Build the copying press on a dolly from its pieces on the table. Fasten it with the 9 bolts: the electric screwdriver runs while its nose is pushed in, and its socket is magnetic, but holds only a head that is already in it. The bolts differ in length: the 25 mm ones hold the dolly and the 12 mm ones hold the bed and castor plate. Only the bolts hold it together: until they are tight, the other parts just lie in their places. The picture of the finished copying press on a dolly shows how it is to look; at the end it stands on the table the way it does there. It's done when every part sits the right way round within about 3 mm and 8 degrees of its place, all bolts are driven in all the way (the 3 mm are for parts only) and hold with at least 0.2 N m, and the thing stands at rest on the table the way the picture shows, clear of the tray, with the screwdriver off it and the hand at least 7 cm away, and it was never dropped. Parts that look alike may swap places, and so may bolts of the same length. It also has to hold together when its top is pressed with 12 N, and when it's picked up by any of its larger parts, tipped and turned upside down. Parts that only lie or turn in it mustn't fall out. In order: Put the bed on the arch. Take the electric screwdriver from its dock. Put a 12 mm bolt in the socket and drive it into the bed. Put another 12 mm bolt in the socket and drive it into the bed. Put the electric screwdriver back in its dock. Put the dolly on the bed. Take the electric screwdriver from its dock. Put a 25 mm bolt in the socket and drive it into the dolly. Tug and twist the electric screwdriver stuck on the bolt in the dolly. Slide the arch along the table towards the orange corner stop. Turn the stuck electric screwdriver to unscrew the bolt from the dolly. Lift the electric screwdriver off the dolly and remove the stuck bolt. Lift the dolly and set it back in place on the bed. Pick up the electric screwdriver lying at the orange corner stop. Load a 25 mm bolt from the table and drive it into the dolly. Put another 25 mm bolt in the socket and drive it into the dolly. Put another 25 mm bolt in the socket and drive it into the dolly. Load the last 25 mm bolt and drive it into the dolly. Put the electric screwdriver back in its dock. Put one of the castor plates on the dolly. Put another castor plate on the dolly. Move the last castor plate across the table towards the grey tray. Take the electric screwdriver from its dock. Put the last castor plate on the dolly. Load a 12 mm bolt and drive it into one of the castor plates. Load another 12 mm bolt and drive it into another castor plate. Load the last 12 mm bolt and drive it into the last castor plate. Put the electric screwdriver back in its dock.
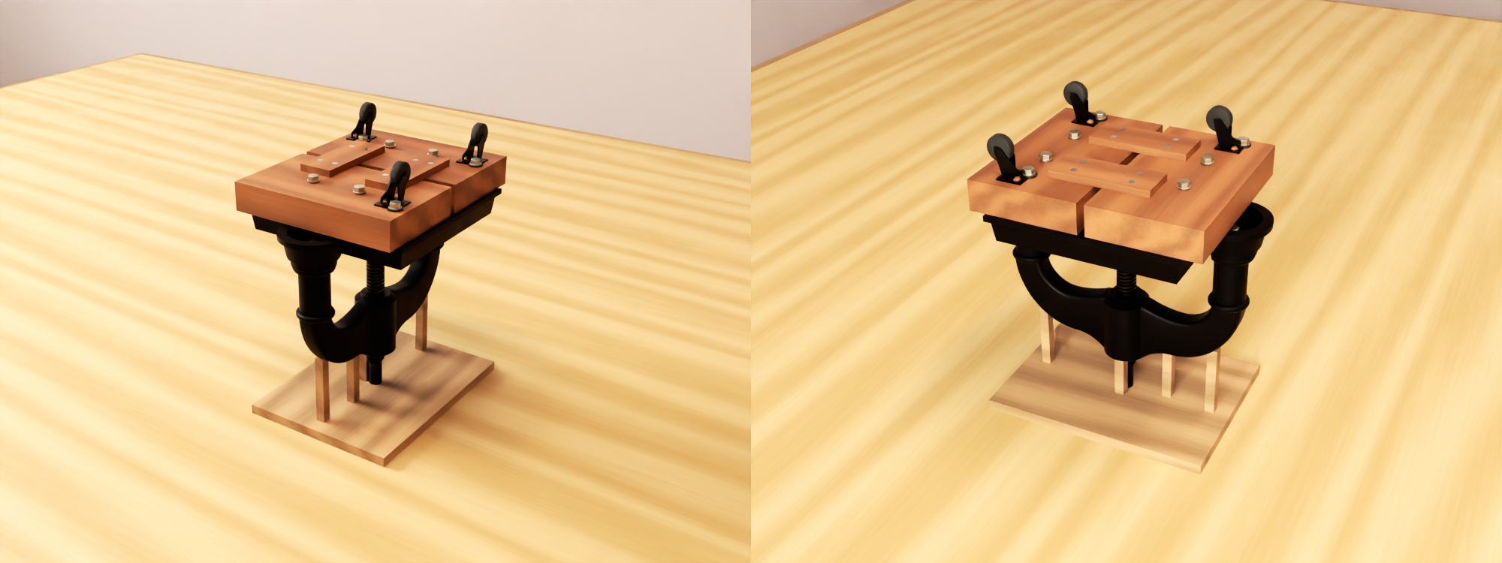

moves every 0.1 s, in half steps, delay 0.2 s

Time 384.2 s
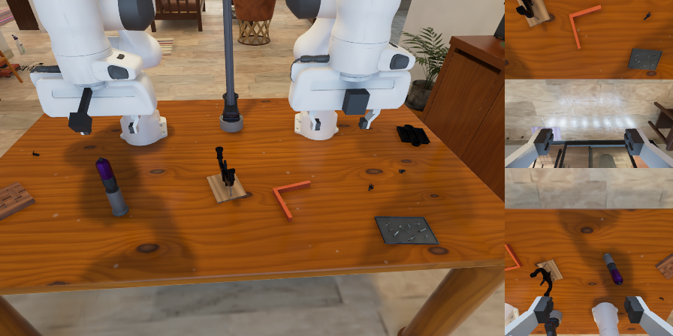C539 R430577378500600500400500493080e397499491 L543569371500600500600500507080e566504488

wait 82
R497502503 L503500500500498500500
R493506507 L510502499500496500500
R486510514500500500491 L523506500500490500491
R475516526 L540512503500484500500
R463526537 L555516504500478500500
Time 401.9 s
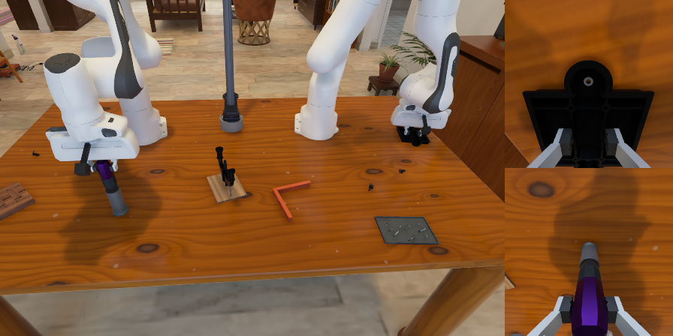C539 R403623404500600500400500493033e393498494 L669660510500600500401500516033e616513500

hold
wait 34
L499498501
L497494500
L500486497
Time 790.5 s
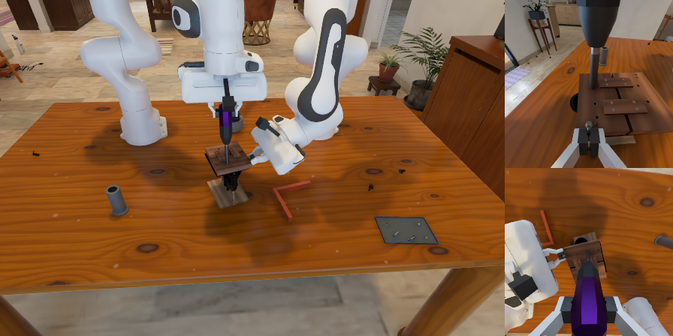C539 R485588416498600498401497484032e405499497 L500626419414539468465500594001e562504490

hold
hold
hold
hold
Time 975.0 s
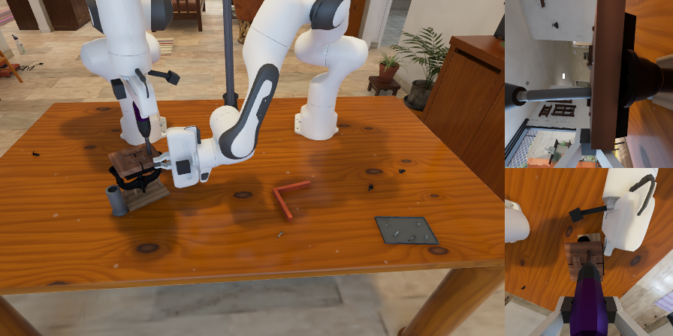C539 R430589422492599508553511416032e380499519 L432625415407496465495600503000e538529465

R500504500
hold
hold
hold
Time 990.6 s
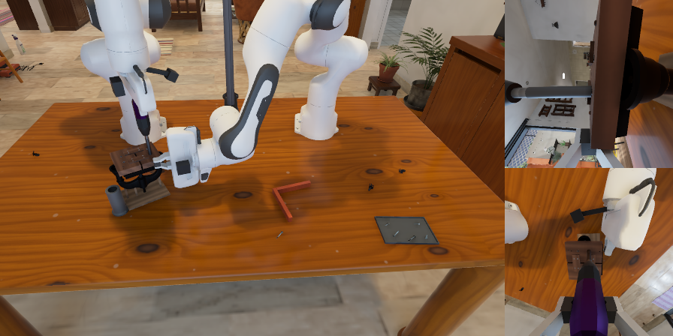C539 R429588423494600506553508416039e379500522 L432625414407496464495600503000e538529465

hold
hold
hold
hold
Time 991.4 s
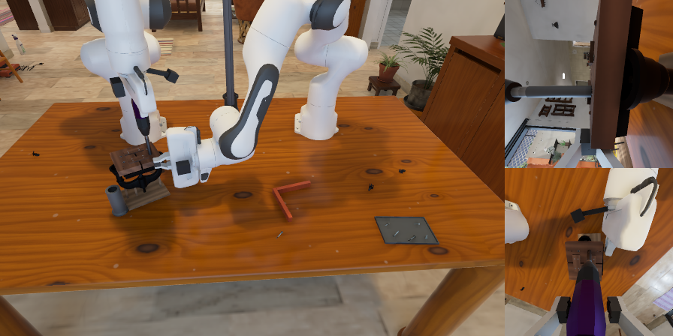C539 R429588423494600506553509416040e379500521 L432625414407496464495600503000e538529465

hold
R501496499
R501496499500500500460
hold
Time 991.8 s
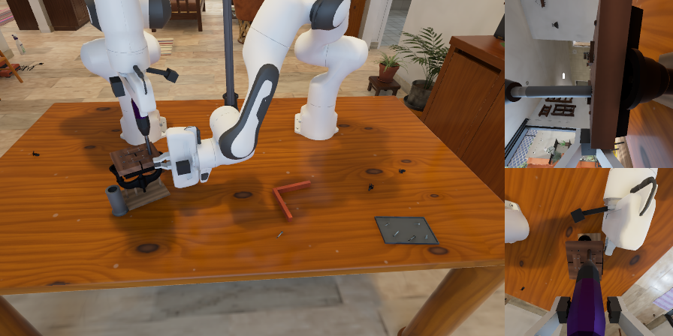C539 R429588423494600506553509416040e379500522 L432625414407496464495600503000e538529465

hold
R500500500
hold
hold
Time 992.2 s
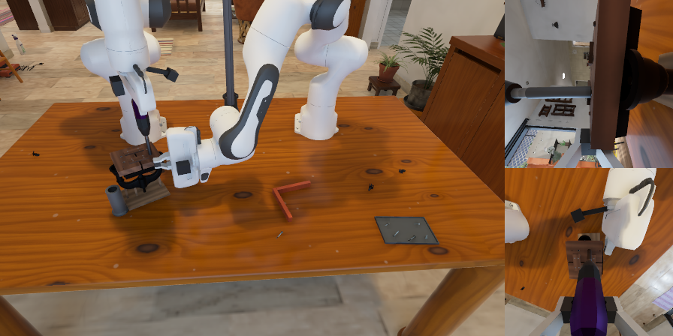C539 R429587423494600506553509416032e379500522 L433625414407496464495600503000e538529465

hold
hold
R500500500501500501500
hold
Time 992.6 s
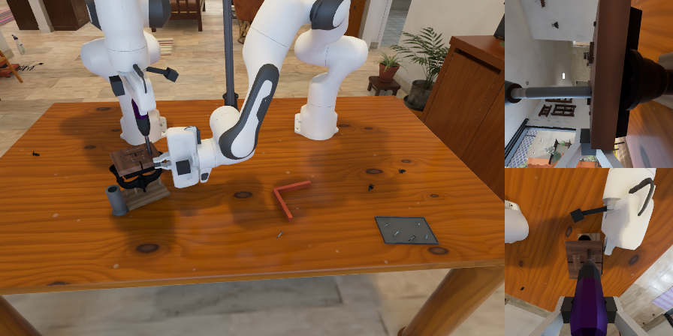C539 R429587423494600506553508416032e379500522 L432625414407496464495600503000e538529465

hold
hold
hold
R499500499
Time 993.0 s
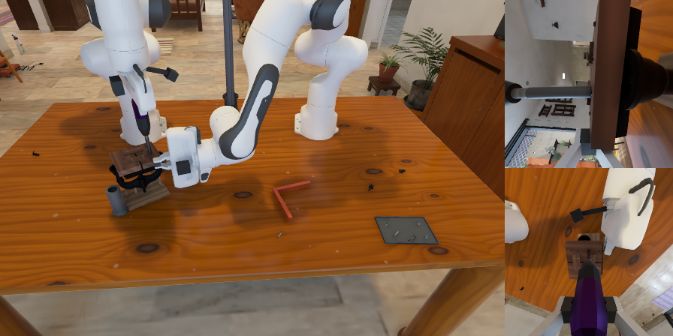C539 R429587423494600506553508416032e378500522 L432625414407496464495600503000e538529465

hold
hold
hold
hold
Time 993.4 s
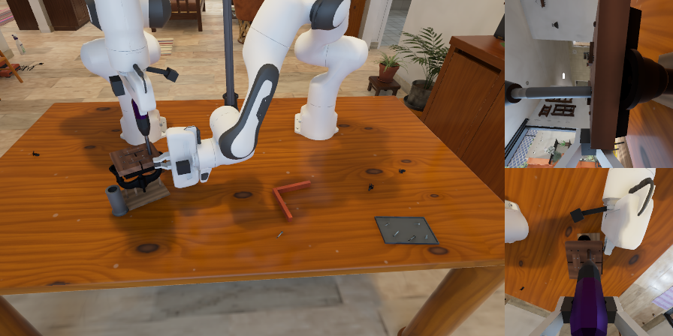C539 R429587423494600506553508416032e379500522 L432625415407496464495600503000e538529465

hold
hold
hold
hold
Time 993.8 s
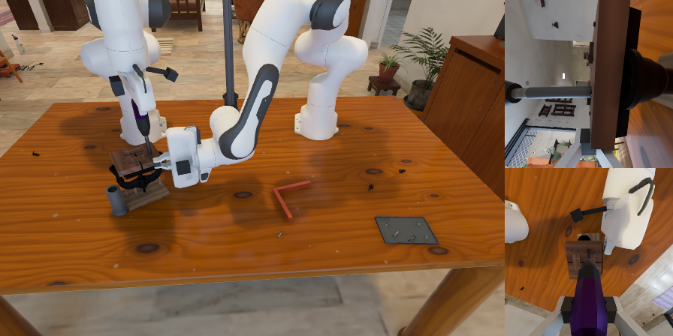C539 R429587423494600506553508416032e379500522 L432625414407496464495600503000e538529465

hold
hold
hold
hold
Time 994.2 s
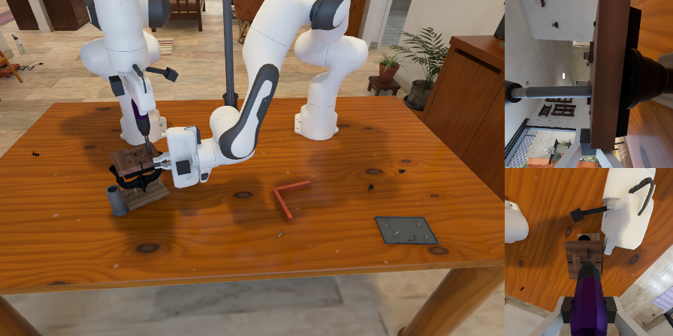C539 R429587423494600506553508416032e379500522 L432625414407496464495600503000e538529465

hold
hold
hold
hold
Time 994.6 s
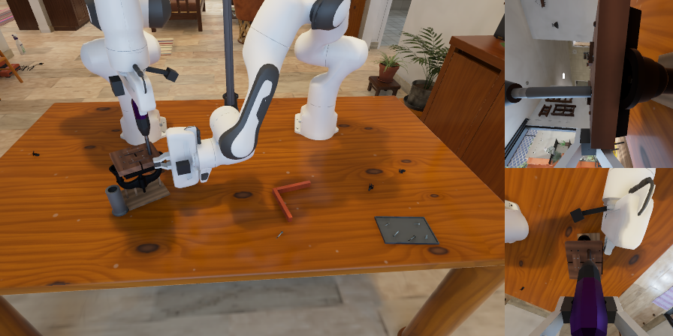C539 R429587423494600506553508416032e379500522 L432625414407496464495600503000e538529465

hold
hold
hold
hold
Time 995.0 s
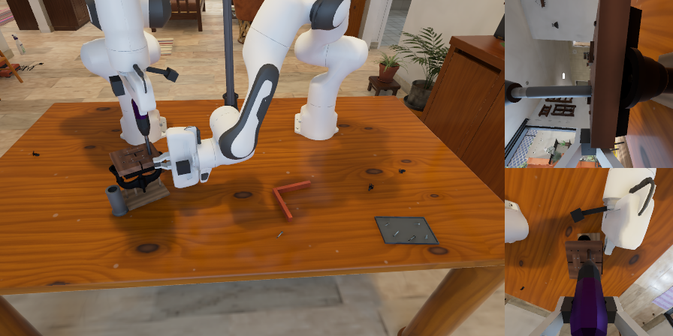C539 R429587423494600506553508416032e379500522 L432625414407496464495600503000e538529465

hold
hold
hold
hold
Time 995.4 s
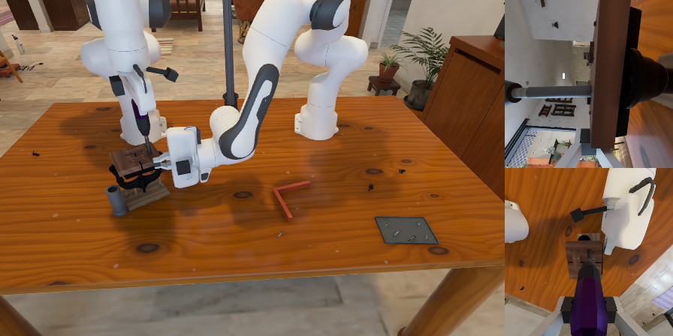C539 R429587423494600506553508416032e379500522 L432625414407496464495600503000e538529465

hold
hold
hold
hold
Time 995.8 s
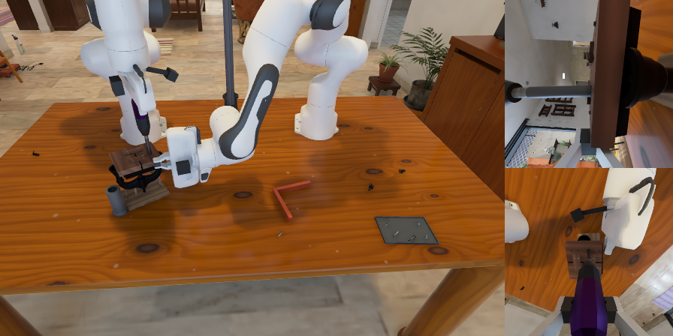C539 R429587423494600506553508416032e379500522 L432625414407496464495600503000e538529465

hold
hold
hold
hold
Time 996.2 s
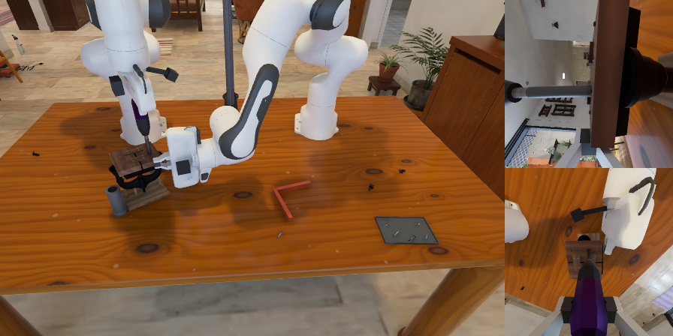C539 R429587423494600506553508416032e379500522 L432625414407496464495600503000e538529465

hold
hold
hold
hold
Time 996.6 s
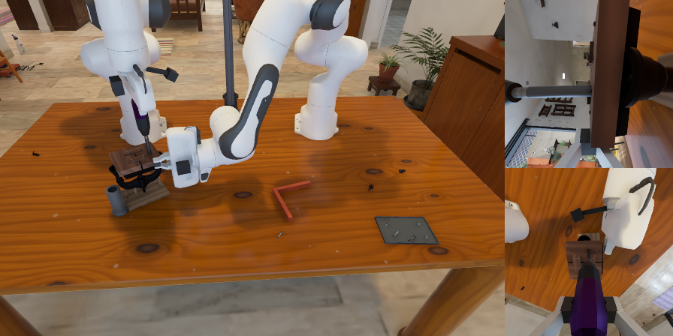C539 R429587423494600506553508416032e379500522 L432625414407496464495600503000e538529465

hold
hold
hold
hold
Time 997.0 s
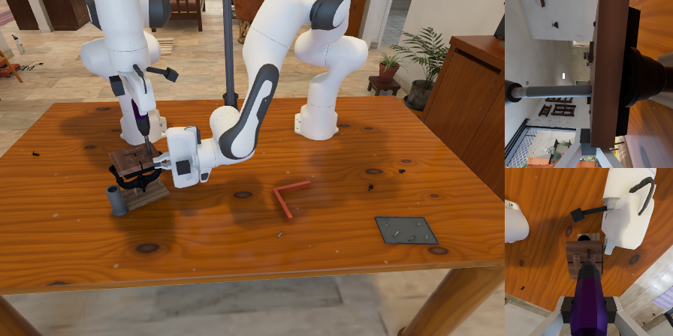C539 R429587423494600506553508416032e379500522 L432625414407496464495600503000e538529465

hold
hold
hold
hold
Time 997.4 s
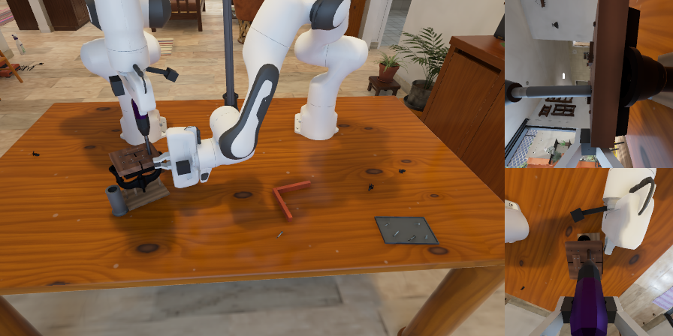C539 R429587423494600506553508416032e379500522 L432625414407496464495600503000e538529465

hold
hold
hold
hold
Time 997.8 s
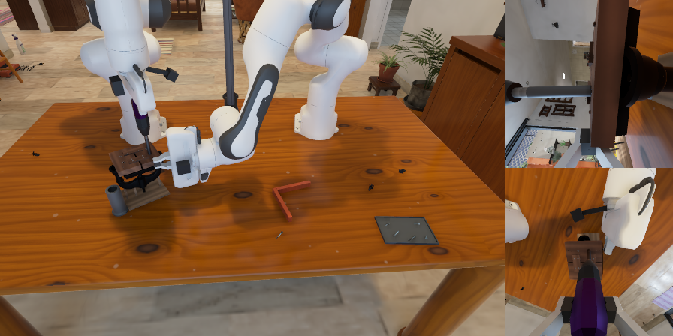C539 R429587423494600506553508416032e379500522 L432625414407496464495600503000e538529465

L497500500
R500502500
L499498501
R500504500
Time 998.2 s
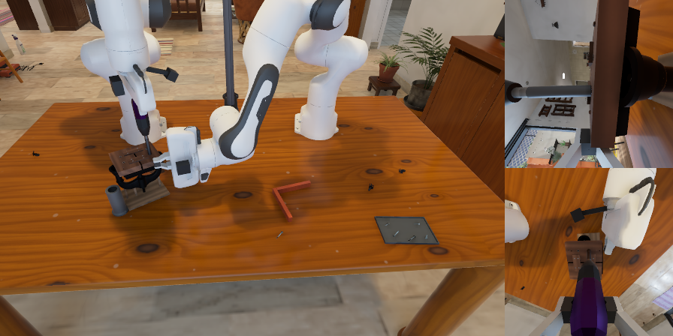C539 R429587423494600506553508416032e379500522 L432625414407496464495600503000e537529465

hold
hold
hold
hold
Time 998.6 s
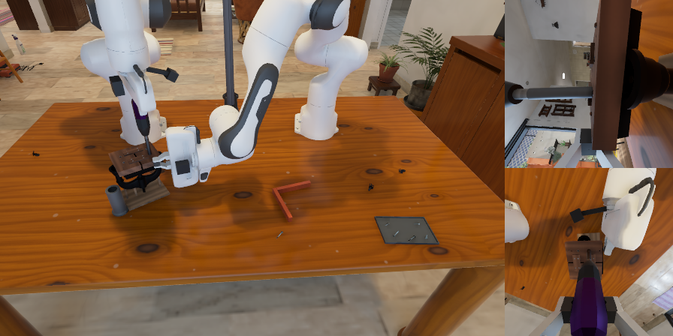C539 R429587423494600506553508416032e379500522 L432625415407496464495600503000e538529465

hold
hold
hold
hold
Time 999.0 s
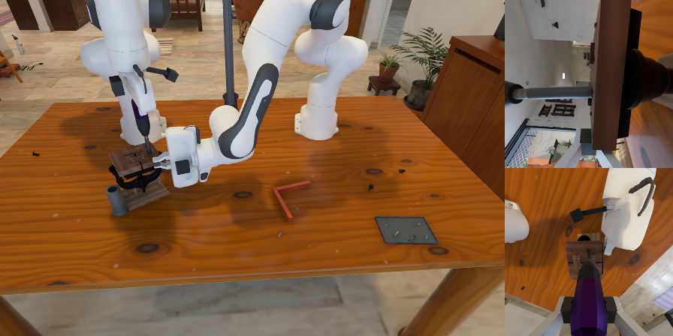C539 R429588423494600506553509416032e379500522 L432625415407496464495600503000e538529465

hold
hold
hold
hold
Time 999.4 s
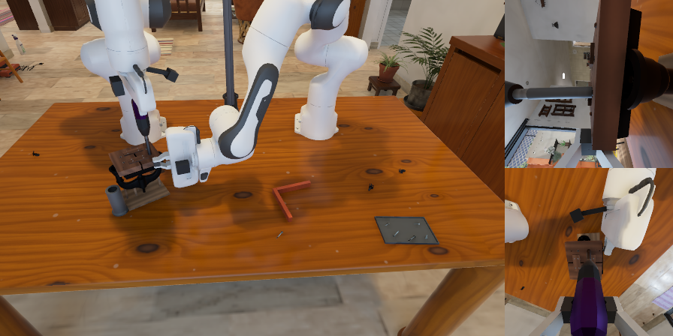C539 R429587423494600506553508416032e379500522 L432625415407496464495600503000e538529465

hold
R500504500
R500504500
hold
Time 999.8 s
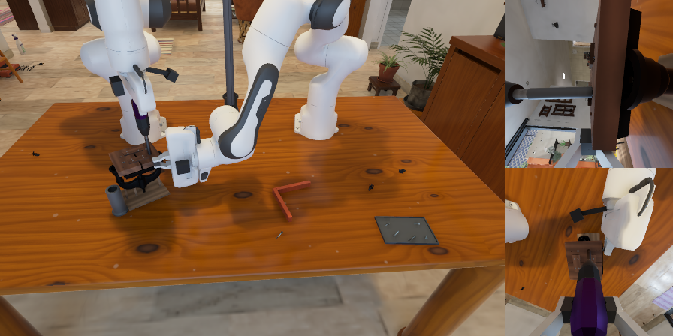C539 R429588423494600506553508416032e379500522 L432625415407496464495600503000e538529465

R500506503
hold
R500506500
hold
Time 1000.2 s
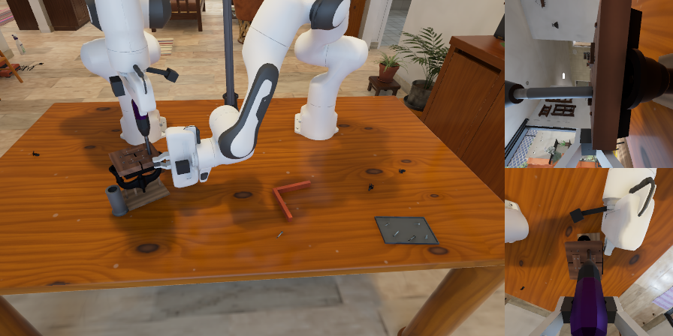C539 R429588423494600506553508416032e379500522 L432625415407496464495600503000e538529465

hold
R499508501 L499500501
hold
R500508500
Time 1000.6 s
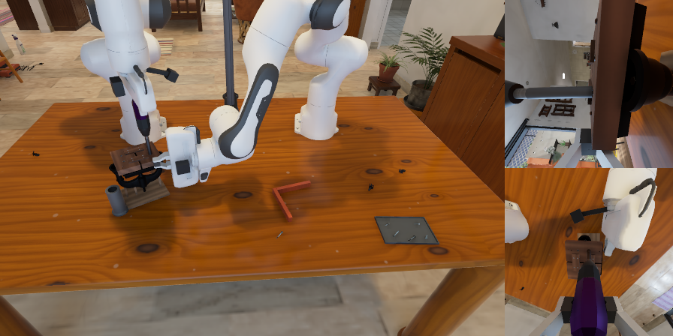C539 R429588423494600506553508416032e379500522 L432625415407496464495600503000e538529465

hold
hold
R499506499
R499508499 L499502501
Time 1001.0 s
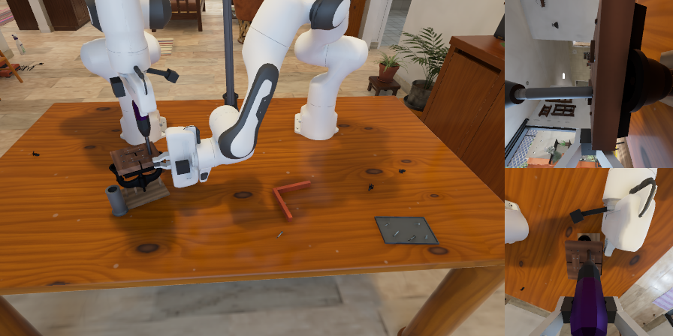C539 R429588423494600506553509416032e379500521 L432625415407496464495600503000e538529465

R499508499501500501500
R499508499
R500510500 L497500503
R500510500
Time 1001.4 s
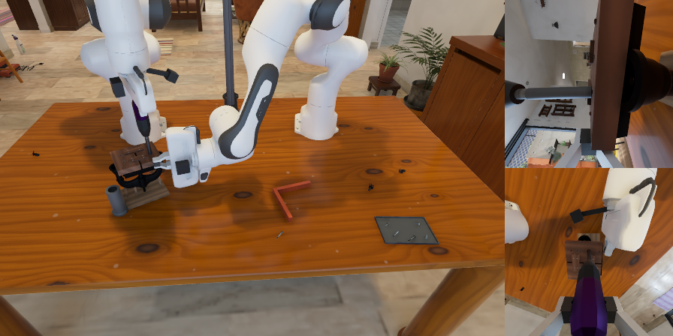C539 R429588423494600506553509416032e379500521 L432625415407496464495600503000e537529465

hold
R500510500501500501500
R500512500
hold
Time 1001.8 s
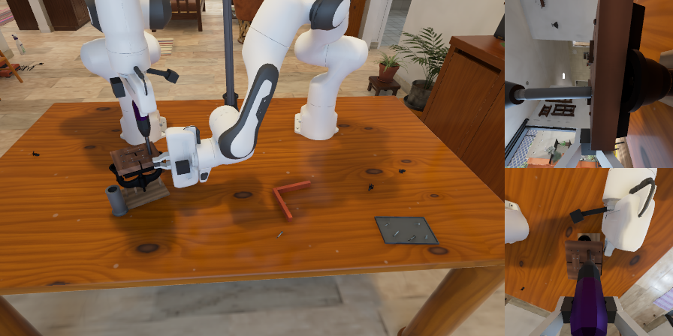C539 R429588423494600507553509416032e379500521 L432625415407497464495600503000e537529465

hold
hold
R500512500501500501500 L496500504
hold
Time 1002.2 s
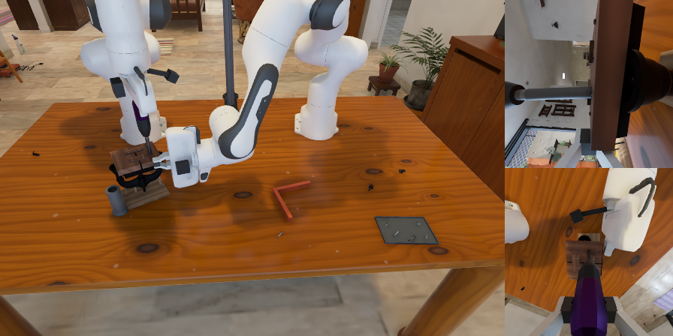C539 R429588423494600507553509416032e379500521 L432625415407497464495600503000e537529465

R500512497503500503500
L497500506
R500514500
R500514500503500503500
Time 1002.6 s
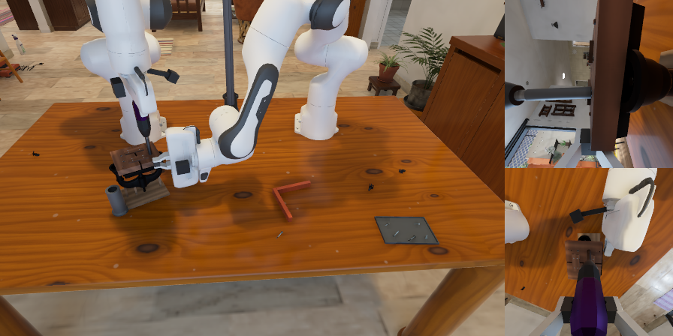C539 R429588423493599507553510416032e380499520 L432625414407497464495600503000e537529465

hold
R501514499 L496500507
R501514499503500503500
R500500500500500500500 L500500500500500500500
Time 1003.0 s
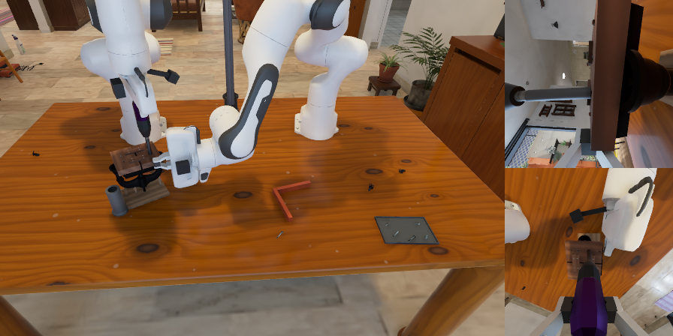C539 R429588422493599508553510416032e380499520 L432625414407496464495600503000e538529465

hold
hold
hold
hold
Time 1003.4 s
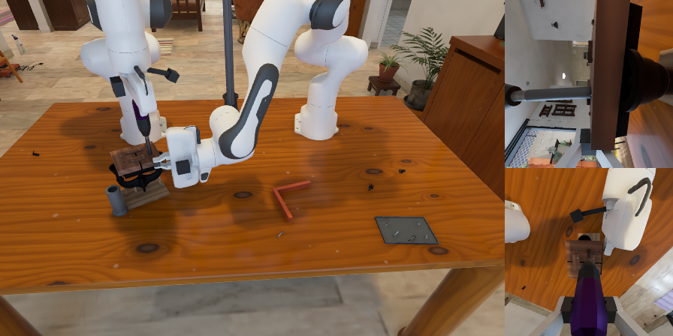C539 R430588422493599508553510416032e380499520 L432625414407497464495600502000e538529465

hold
hold
hold
hold
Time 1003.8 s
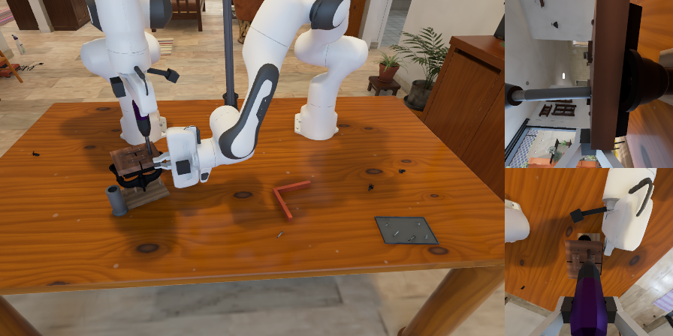C539 R430588422493599507553510416032e380499520 L432625414407497464495600502000e538529465

hold
hold
hold
hold
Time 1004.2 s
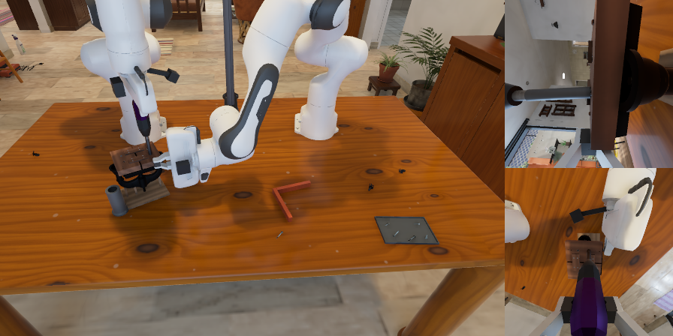C539 R430588422493599507553510416032e380499520 L432625414407497464495600502000e538529465

hold
hold
hold
hold
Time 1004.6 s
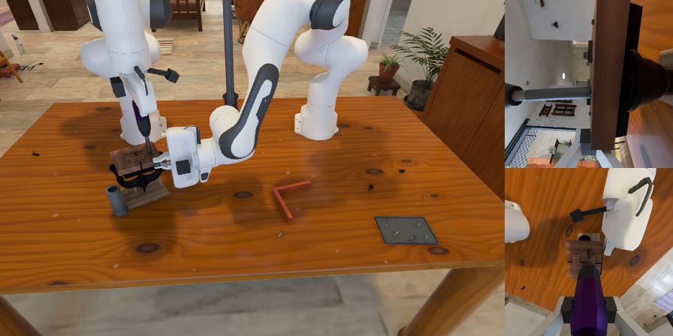C539 R429588422493599507553510416032e380499520 L432625414407497464495600502000e538529465

hold
hold
hold
hold
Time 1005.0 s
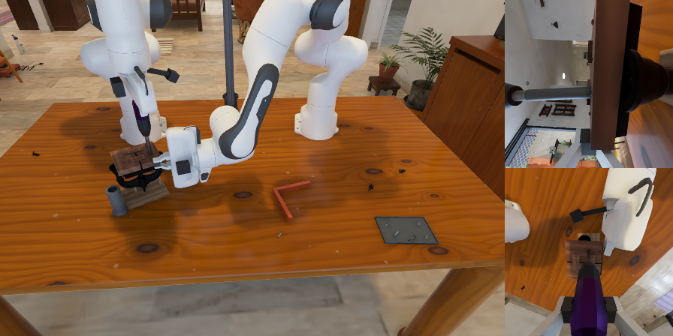C539 R430588422493599507553510416032e380499520 L432625414407497464495600502000e538529465

hold
hold
hold
hold
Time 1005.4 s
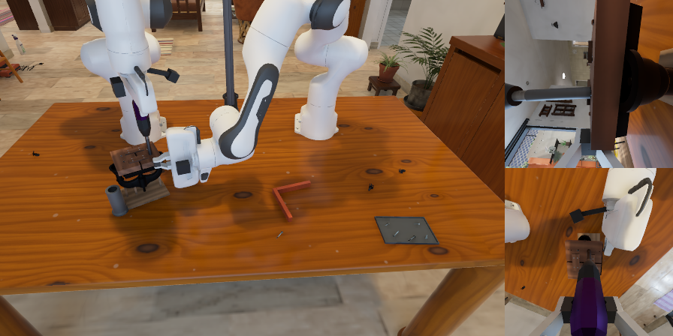C539 R430588422493599507553510416032e380499520 L432625414407497464495600502000e538529465

hold
hold
hold
hold
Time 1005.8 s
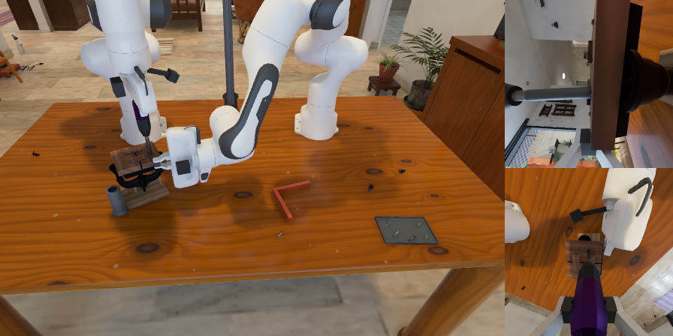C539 R430588422493599508553510416032e380499520 L432625414407497464495600502000e538529465

hold
hold
hold
hold
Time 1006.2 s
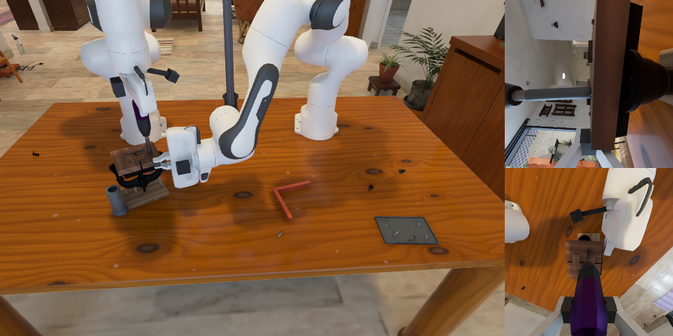C539 R429588423493600507553510416032e380499520 L432625414407497464495600502000e538529465

hold
hold
hold
hold
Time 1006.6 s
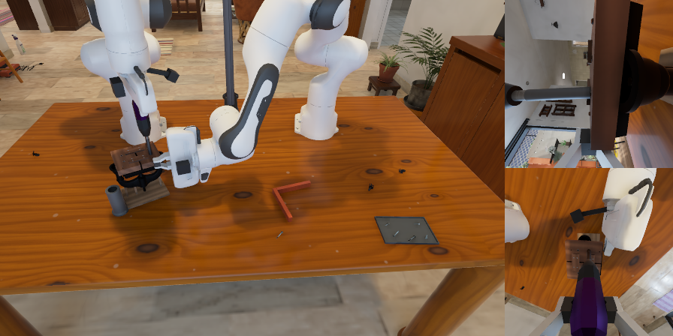C539 R429588422494600507553510416032e380499520 L432625414407497464495600502000e538529465

hold
hold
hold
hold
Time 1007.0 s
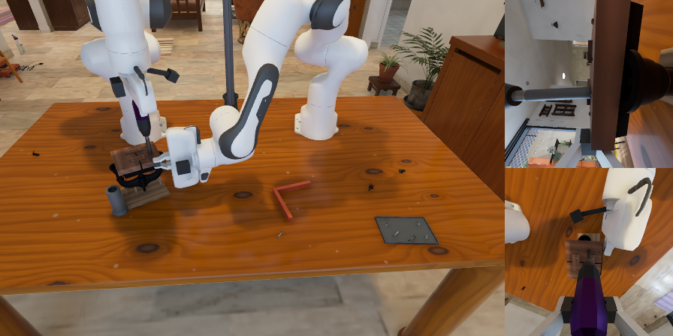C539 R430588422493599508553510416032e380499520 L432625414407497464495600502000e538529465

hold
hold
hold
hold
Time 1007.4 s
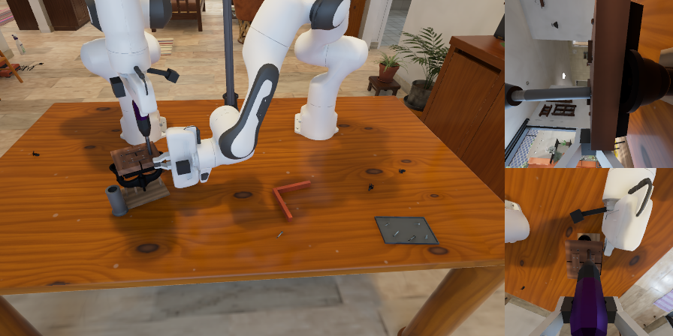C539 R430588422494600508554510416032e380499520 L432625414407497464495600502000e538529465

hold
hold
hold
hold
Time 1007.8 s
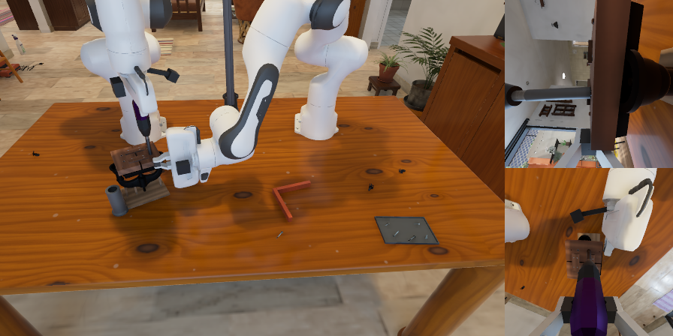C539 R430588422493599508553510416032e380499520 L432625414407497464495600502000e538529465

hold
hold
L500500500
R499504501
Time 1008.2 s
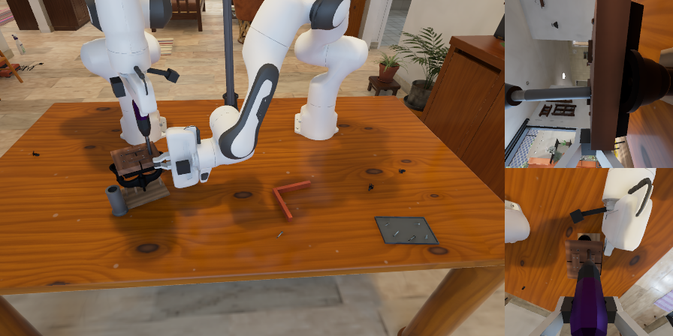C539 R429588422494599508553510416032e380499520 L432625414407497464495600502000e538529465

R499504501 L500500497
R497504503 L501500496
R499502501500500500500 L504500493
L507500493
